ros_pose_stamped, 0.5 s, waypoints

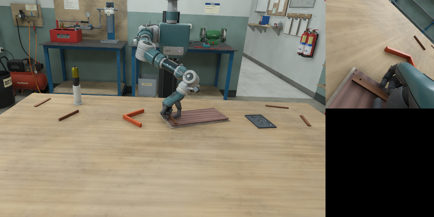R 655 -3 13, 5 1 -100, 33 -94 0, 13, tips 17 27 106, 17 67 108, 6 44 74, -10 40 66, -22 39 60. Base. Camera 1759 -69 527, -92 2 -38, 0 100 4
pose: {position: {x: 0.6554, y: -0.0034, z: 0.0126}, orientation: {x: -0.985, y: -0.169, z: -0.025, w: 0.003}}
gripper: {position: 0.0130}
thumb: {thumb_x: 0.0174, thumb_y: 0.0272, thumb_z: 0.1062}
index: {index_x: 0.0174, index_y: 0.0667, index_z: 0.1076}
middle: {middle_x: 0.0062, middle_y: 0.0437, middle_z: 0.0740}
ring: {ring_x: -0.0102, ring_y: 0.0401, ring_z: 0.0659}
little: {little_x: -0.0216, little_y: 0.0390, little_z: 0.0597}
base: {forward: 0.0000, left: 0.0000, turn_left: 0.000}

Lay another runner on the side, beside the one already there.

pose: {position: {x: 0.6580, y: -0.0039, z: 0.1029}, orientation: {x: -0.985, y: -0.169, z: -0.026, w: 0.003}}
gripper: {position: 0.0129}
thumb: {thumb_x: 0.0173, thumb_y: 0.0271, thumb_z: 0.1062}
index: {index_x: 0.0171, index_y: 0.0660, index_z: 0.1076}
middle: {middle_x: 0.0062, middle_y: 0.0437, middle_z: 0.0734}
ring: {ring_x: -0.0095, ring_y: 0.0399, ring_z: 0.0654}
base: {forward: 0.0000, left: 0.0001, turn_left: 0.000}
